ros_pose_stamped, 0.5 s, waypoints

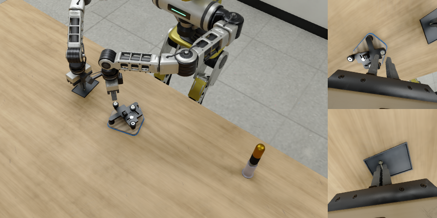R 508 -249 16, 1 0 -100, -100 6 -1, 4. L 512 -35 127, 0 2 -100, -66 -75 -1, 21. Base. Camera 1108 647 1228, -49 -34 -80, -60 80 2
right_pose: {position: {x: 0.5085, y: -0.2492, z: 0.0158}, orientation: {x: -0.687, y: 0.727, z: -0.002, w: 0.002}}
right_gripper: {position: 0.0038}
left_pose: {position: {x: 0.5120, y: -0.0352, z: 0.1271}, orientation: {x: -0.936, y: 0.351, z: 0.002, w: 0.008}}
left_gripper: {position: 0.0208}
base: {forward: 0.0000, left: 0.0000, turn_left: 0.000}

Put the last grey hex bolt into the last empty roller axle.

right_pose: {position: {x: 0.5066, y: -0.2468, z: 0.0363}, orientation: {x: -0.697, y: 0.718, z: -0.002, w: 0.002}}
right_gripper: {position: 0.0000}
left_pose: {position: {x: 0.4856, y: -0.0246, z: 0.1404}, orientation: {x: -0.961, y: 0.272, z: -0.015, w: -0.054}}
left_gripper: {position: 0.0268}
base: {forward: 0.0000, left: -0.0001, turn_left: 0.000}
